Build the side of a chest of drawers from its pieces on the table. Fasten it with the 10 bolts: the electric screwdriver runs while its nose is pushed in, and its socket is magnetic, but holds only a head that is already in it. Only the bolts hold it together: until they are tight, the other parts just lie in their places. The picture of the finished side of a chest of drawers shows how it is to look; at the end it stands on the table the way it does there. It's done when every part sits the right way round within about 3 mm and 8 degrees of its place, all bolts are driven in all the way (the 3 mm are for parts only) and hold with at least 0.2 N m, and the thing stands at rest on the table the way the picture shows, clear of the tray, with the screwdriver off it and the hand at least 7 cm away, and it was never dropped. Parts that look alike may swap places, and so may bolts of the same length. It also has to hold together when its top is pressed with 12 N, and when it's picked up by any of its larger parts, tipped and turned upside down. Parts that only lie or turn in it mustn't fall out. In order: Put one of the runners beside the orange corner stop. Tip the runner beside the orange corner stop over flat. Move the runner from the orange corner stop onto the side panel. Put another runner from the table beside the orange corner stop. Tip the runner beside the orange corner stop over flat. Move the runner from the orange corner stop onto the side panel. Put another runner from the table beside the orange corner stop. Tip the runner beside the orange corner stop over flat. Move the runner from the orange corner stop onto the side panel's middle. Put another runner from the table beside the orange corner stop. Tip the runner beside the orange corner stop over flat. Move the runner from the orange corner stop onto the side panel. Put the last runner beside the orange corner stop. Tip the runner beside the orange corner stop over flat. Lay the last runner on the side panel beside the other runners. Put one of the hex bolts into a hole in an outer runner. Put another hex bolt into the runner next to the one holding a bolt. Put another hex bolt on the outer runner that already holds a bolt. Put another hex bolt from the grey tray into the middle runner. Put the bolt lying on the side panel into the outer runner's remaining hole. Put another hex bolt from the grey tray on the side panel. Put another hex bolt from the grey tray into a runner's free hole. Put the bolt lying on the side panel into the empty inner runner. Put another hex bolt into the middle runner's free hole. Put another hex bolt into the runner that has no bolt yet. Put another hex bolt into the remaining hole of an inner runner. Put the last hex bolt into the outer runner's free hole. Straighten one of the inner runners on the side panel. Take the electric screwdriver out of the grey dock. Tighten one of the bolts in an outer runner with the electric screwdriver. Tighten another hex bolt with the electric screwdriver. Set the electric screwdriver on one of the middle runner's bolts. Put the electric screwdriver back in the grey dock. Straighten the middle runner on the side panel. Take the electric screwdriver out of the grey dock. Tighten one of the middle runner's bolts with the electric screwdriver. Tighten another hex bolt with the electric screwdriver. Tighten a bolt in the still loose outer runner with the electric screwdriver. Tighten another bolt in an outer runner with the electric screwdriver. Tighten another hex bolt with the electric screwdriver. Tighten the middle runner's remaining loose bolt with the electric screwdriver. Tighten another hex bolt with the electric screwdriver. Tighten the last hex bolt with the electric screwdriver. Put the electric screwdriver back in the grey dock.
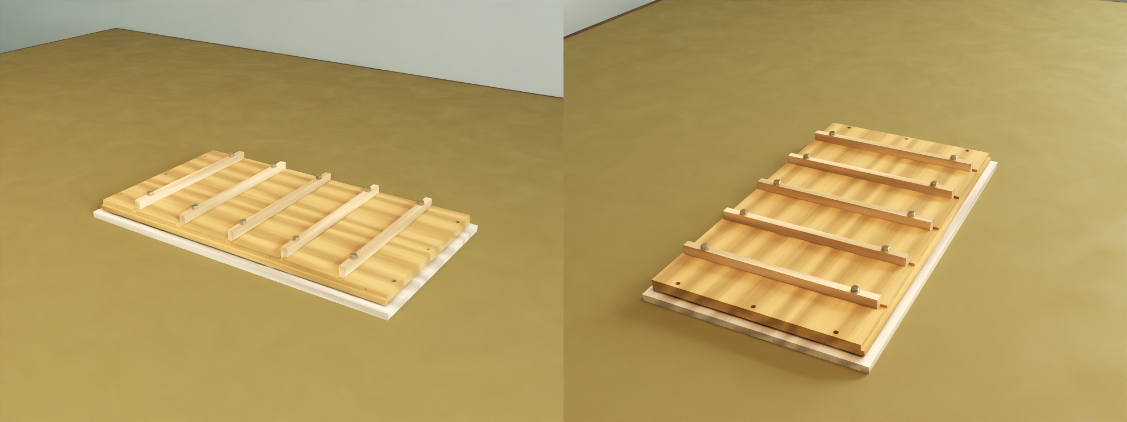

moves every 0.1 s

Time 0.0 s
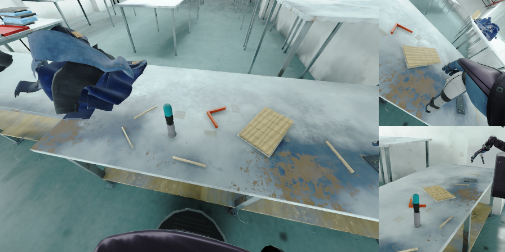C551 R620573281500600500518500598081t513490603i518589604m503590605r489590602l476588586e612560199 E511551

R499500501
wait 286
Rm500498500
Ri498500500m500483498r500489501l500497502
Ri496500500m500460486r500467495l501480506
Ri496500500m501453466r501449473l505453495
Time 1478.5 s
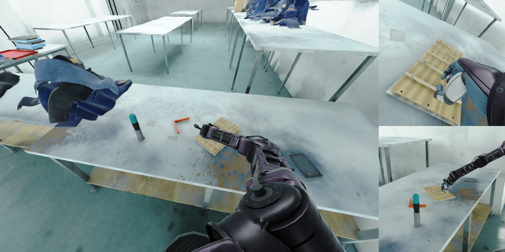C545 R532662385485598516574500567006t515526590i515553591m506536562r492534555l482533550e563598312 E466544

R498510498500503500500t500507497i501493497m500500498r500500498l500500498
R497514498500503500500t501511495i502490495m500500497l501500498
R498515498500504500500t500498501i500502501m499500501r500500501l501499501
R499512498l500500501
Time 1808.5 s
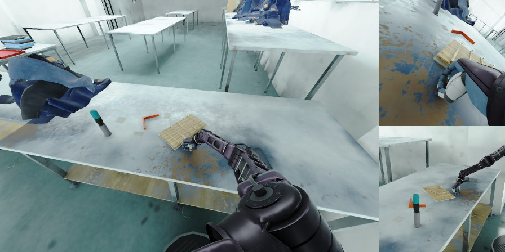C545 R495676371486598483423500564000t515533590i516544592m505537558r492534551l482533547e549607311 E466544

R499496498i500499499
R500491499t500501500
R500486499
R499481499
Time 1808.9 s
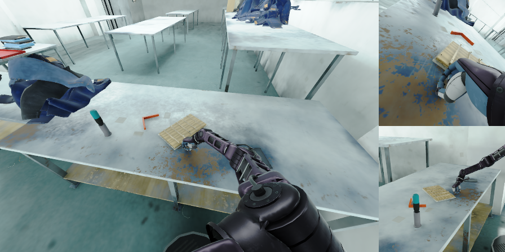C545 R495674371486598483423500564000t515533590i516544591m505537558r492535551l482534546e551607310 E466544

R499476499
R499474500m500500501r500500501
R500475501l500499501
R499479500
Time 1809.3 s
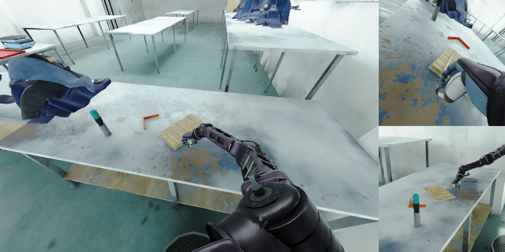C545 R495664371486598483423500564000t515533590i516544591m505537558r492535552l482534546e556603311 E466544

R499483499
R499489498
hold
R500499499
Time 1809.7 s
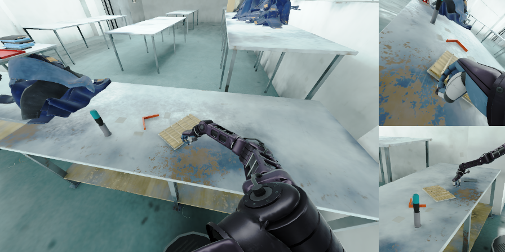C545 R495658371486598483423500564000t515533590i516544591m505537559r492535552l482533547e558601312 E466544

hold
hold
hold
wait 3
Ri500499500
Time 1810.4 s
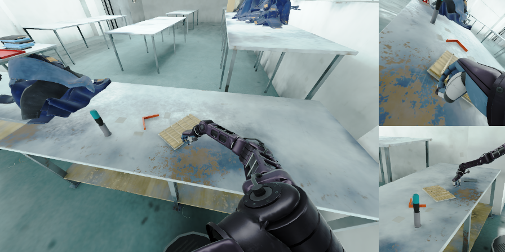C545 R495658371486598483423500564000t515533590i516544591m505537559r492535552l482533547e558601312 E466544

hold
hold
Rt500501499
hold
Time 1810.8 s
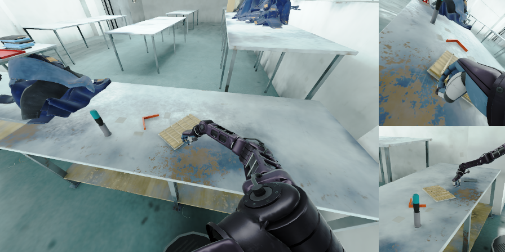C545 R495658371486598483423500564000t515533590i516544592m505537559r492535552l482533547e558601312 E466544

hold
hold
hold
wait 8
Ri500498499
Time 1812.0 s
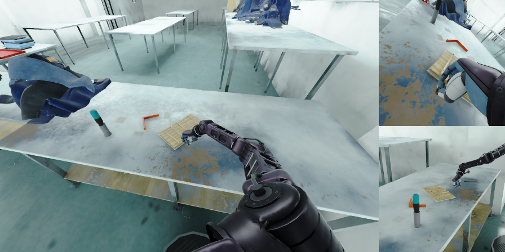C545 R495658371486598483423500564000t515533590i516544592m505537559r492535552l482533547e558601312 E466544

Rt500501500
hold
hold
hold
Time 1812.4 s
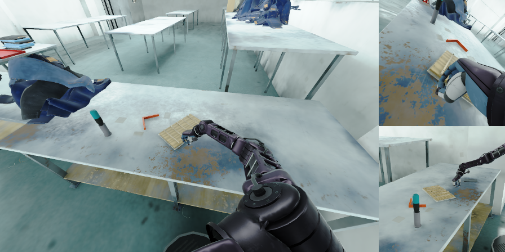C545 R495658371486598483423500564000t515533590i516544592m505537559r492535552l482533547e558601312 E466544

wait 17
R498499500502500499500i500499499
R497499501505500496500
R495499502508500494500m500500501
R494499502510499492500r500500501
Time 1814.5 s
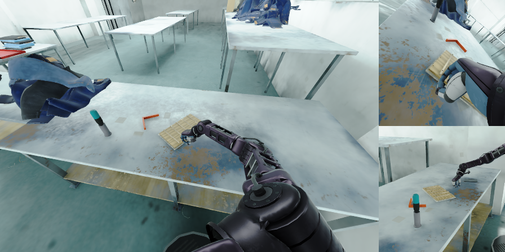C545 R494658372491599489423500564000t515533590i516544592m505537559r492535552l482533547e558601312 E466544

R492498504511499490500l501500501
R492498505513499489500t499500500
R492498505514499489500m500500501l500500501
R492498504514499488500
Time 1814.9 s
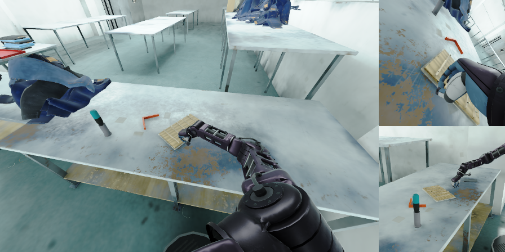C545 R492658374506600506422500563000t514533590i516544592m505536560r492535553l482533548e556602313 E466544

R491498504514499488500
R492499504514499488500t500501500i500499500
R491499504514499488500
R492499505515499488500
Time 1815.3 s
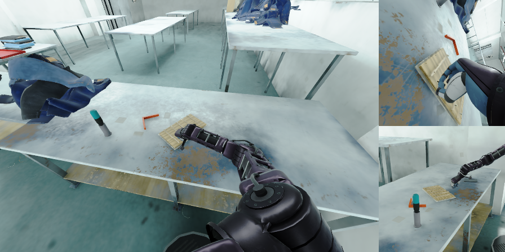C545 R489658377522594526421502562000t514533590i516544592m505536560r492535553l482533549e551604312 E466544

R491500505515499488500
R492500505514499488500
R492500505514499488500
R493500505514499488500e485504500
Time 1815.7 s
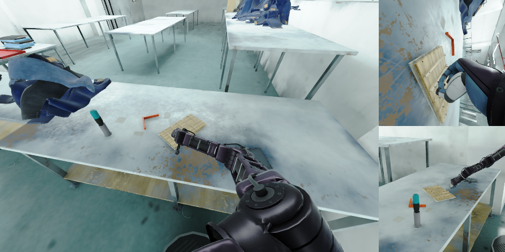C545 R487657380535583543421502561000t514533590i516544592m505536560r492535553l482533549e544608311 E466544

R492500504514498488500
R492500505514498488500
R492500504514499488500
R492501503514499488500
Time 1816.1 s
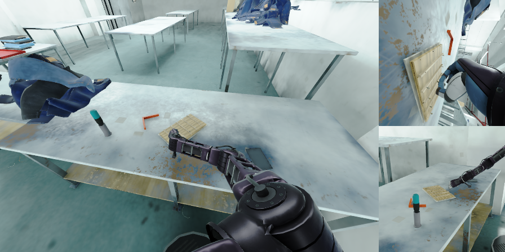C545 R484657383548563560420504560000t514533590i516544592m505536560r492535553l482533549e538610311 E466544

R493502503513499489500
R494503504511499491500
R496504503508499493500
R497505502506499495500
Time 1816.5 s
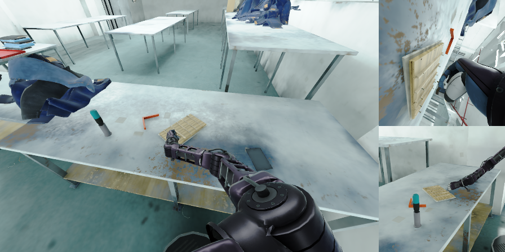C545 R481658385555546570420505560000t514533590i516544592m505536560r492535553l482533549e531612309 E466544

R498503500
R499501499
hold
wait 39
R499500499
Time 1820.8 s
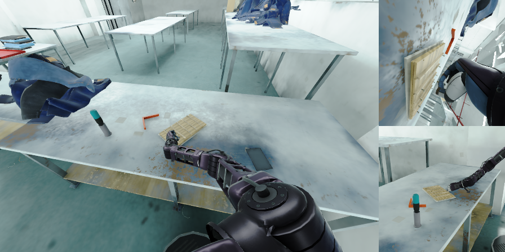C545 R481659386555543571420505559000t514533590i516544592m505536560r492535553l482533549e529612309 E466544

R499504499501500500500
R500508499502500501500
R500512499502500502500
R499512498
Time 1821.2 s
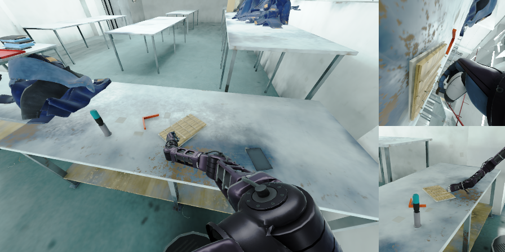C545 R481661386555543572420504559000t514534590i516544592m505536560r492535553l482533549e527613307 E466544

R499511498501500501500
R499509499501500501500
R499506499501500501500
R499504499
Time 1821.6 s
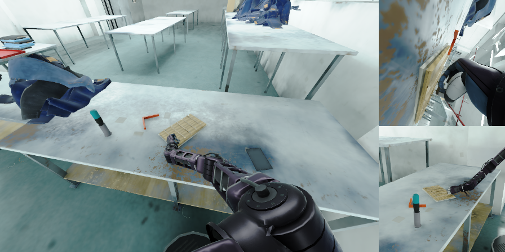C545 R481666386554543572420501560000t514534590i516544592m505536560r492535553l482533549e524614306 E466544

R499502499
hold
hold
hold
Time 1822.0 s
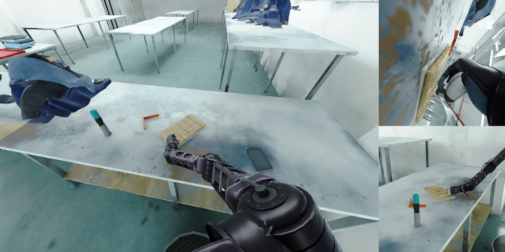C545 R480667386554543572420501560000t514533591i516544592m505537560r492535553l482533549e524614306 E466544

hold
hold
hold
hold
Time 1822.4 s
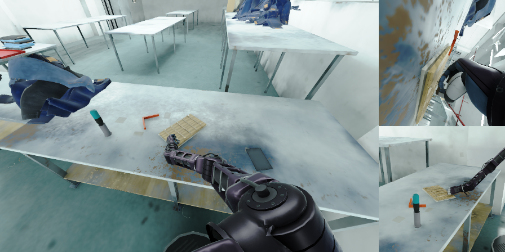C545 R480667386554543572420501560000t514533591i516544592m505537560r492535553l482533549e524614306 E466544

hold
hold
hold
hold
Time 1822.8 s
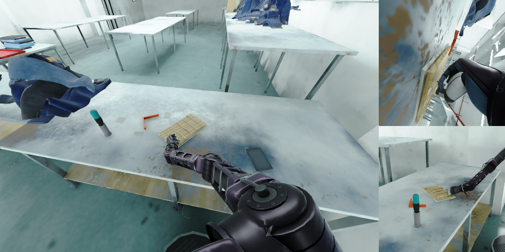C545 R480667386554543572420501560000t514533591i516544592m505537560r492535553l482533549e524614306 E466544

hold
hold
hold
hold
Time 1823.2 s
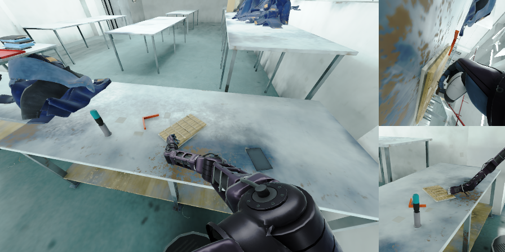C545 R480667386554543572420501560000t514533591i516544592m505537560r492535553l482533549e524614306 E466544

hold
hold
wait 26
R500499499500500499500
R499500499500500497500
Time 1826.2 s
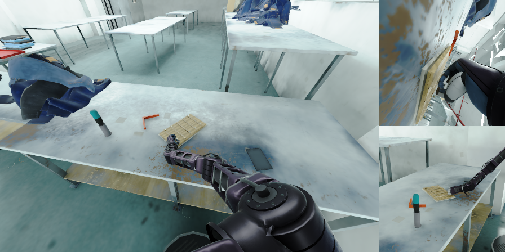C545 R481667386555542572420502560000t514533591i516544592m505537560r492535553l482533549e524614306 E466544

R499500499500500494500
R499499499499500493500
R499499499499500493500
hold
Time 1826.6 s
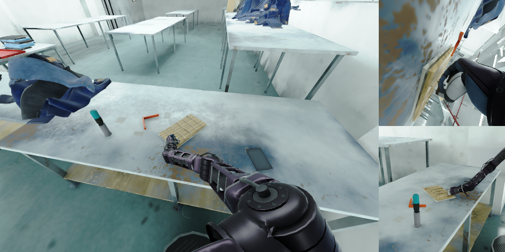C545 R480667386558538572420510560000t514533591i516544592m505537560r492535553l482533549e521613306 E466544

hold
hold
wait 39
R500499498
R500500497
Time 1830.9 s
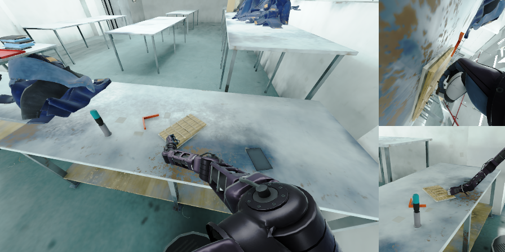C545 R480667386558538572420510560000t514533591i516544592m505537560r492535553l482533549e521613306 E466544

hold
hold
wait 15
R500500499
hold
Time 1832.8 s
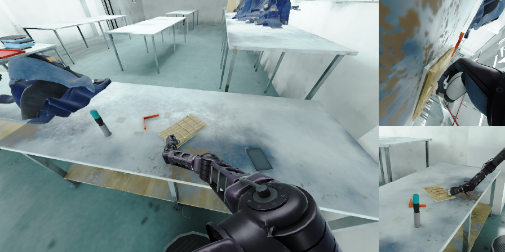C545 R480667385558538572420510560000t514533591i516544592m505537560r492535553l482533549e521614306 E466544

R499500499
hold
hold
hold
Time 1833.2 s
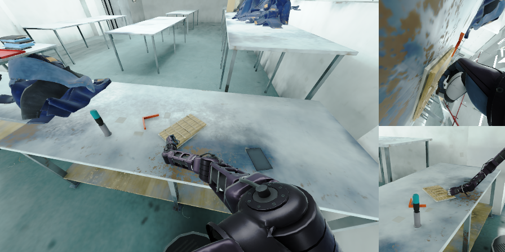C545 R480667385558538572420510560000t514533591i516544592m505537560r492535553l482533549e521614306 E466544

hold
hold
hold
hold
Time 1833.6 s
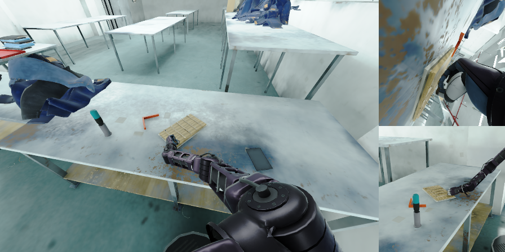C545 R480667385558538572420510560000t514533591i516544592m505537560r492535553l482533549e521614306 E466544

hold
hold
hold
hold
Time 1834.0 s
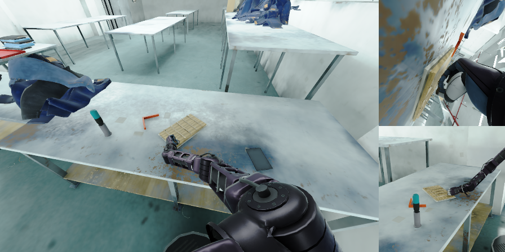C545 R480667385558538572420510560000t514533591i516543592m505537560r492535553l482533549e521614306 E466544

hold
hold
hold
hold
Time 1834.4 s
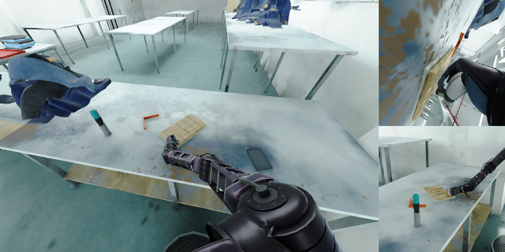C545 R480667385558538572420510560000t514533591i516544592m505537560r492535553l482533549e521614306 E466544

hold
hold
hold
hold
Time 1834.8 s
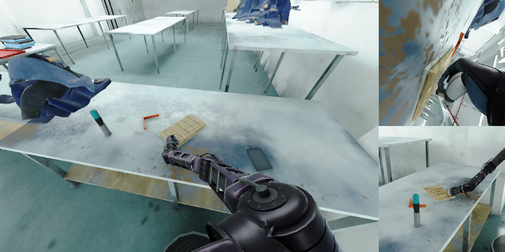C545 R480667385558538572420510560000t514533591i516544592m505537560r492535553l482533549e521614306 E466544

hold
hold
hold
hold
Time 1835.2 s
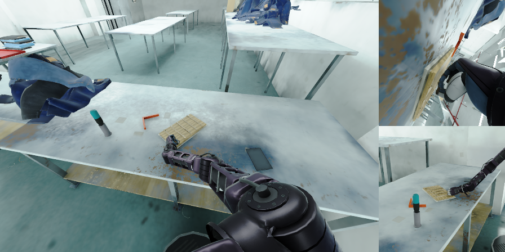C545 R480667385558538572420510560000t514533591i516544592m505537560r492535553l482533549e521614306 E466544

hold
hold
Rr500499501
Rt501498500i500502500m500500501
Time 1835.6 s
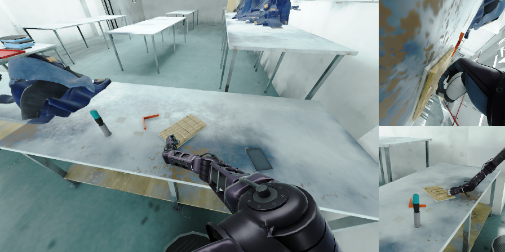C545 R480667385558538572420510560000t514533591i516544592m505537560r492534554l482533549e521614306 E466544

Rt500495500i499507500r500500502l500500501
Rt500493500i499509500m500500502
Rl500500501
hold
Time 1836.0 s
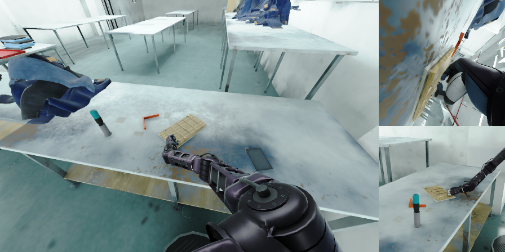C545 R480667385558538572420510560004t514527590i515552592m505537562r492534555l482533550e521614306 E466544

hold
hold
hold
R500498499
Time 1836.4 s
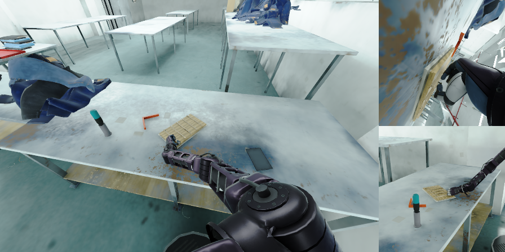C545 R480667385558538572420510560006t514526590i515553592m505537563r492534555l482533550e521614306 E466544

R499497498
R499496497
R498496495
R496495494
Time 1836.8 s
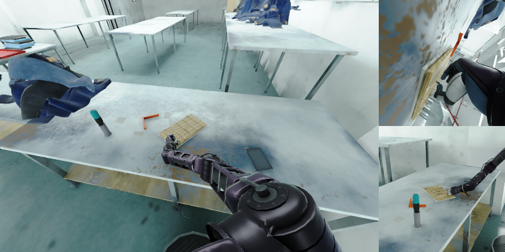C545 R480666384558538572420510560006t514526590i515553592m505537563r492534555l482533550e522614306 E466544

R495494494
R496490495
R498487496
R499485497
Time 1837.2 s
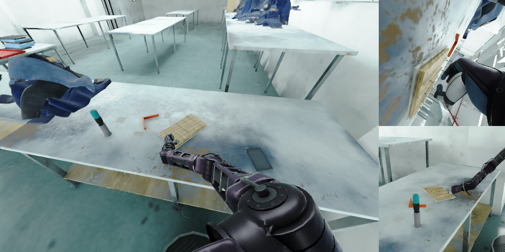C545 R478662383558538572420510559006t514526590i515553592m505537563r492534555l482533550e524614306 E466544

R499487498
hold
hold
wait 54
R500498499
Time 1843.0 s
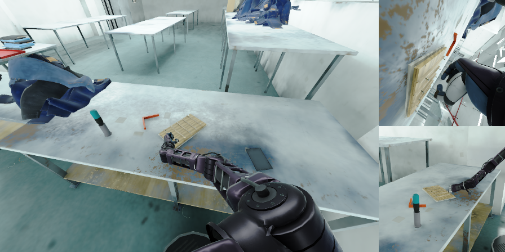C545 R478660382558538572420510560006t514526590i515553592m505537563r492534555l482533550e526614307 E466544

R500497499
R500497499
R499497499
hold
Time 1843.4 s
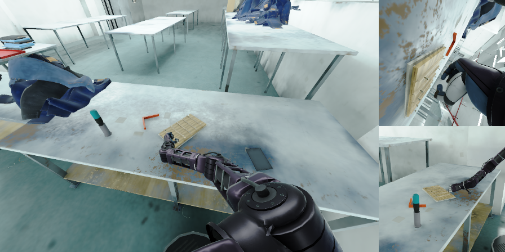C545 R478659382558538572420510560006t514526590i515553592m505537563r492534555l482533550e526614307 E466544

hold
hold
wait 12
B502502500
B508508500
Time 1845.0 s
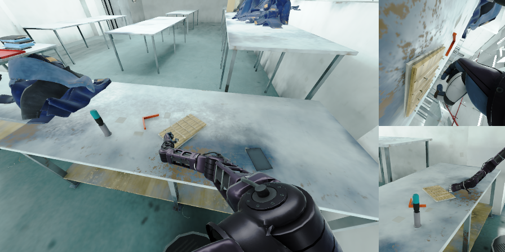C545 R478658382558538572420510560006t514526590i515553592m505537563r492534555l482533550e526614307 E466544

B515516500
B522523501
B529530501
B535536501
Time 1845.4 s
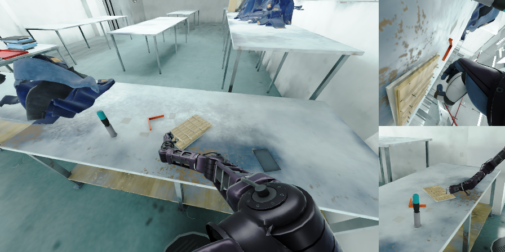C545 R477658382558538572420510559006t514526590i515553592m505537563r492534555l482533550e525614307 E466544

B539541501
B542544502
B545546502
B546547501
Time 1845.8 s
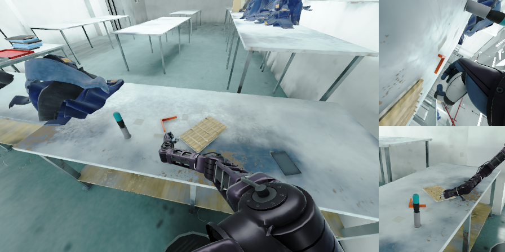C545 R478658382558538572420510560006t514526590i515553592m505537563r492534555l482533550e526614307 E466544

B546547501
B544546501
B541543501
B536538501
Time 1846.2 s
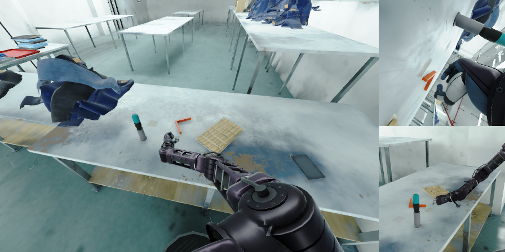C545 R479659382559537572420510560006t514526590i515553592m505537563r492534555l482533550e527613307 E466544

B532533501
B526527501
B518519501
B511512501
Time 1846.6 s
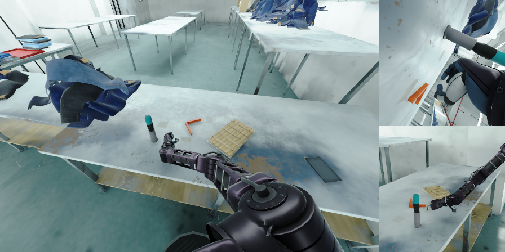C545 R479659382559537572420510560006t514526590i515553592m505537563r492534555l482533550e526613307 E466544

hold
hold
hold
hold
